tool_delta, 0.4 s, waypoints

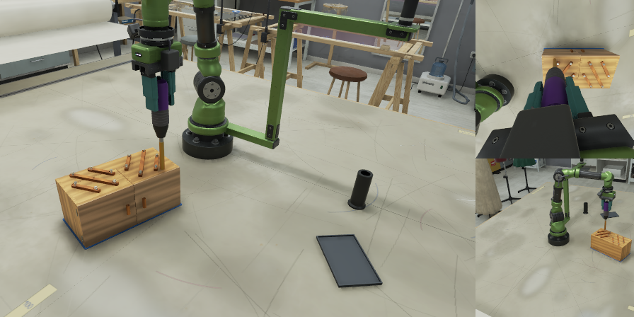R -148 296 727, 1 100 -1, -59 0 -81, 37. Camera 1348, 3 51 86, 100 -6 0

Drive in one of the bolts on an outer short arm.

R498509486500500500490
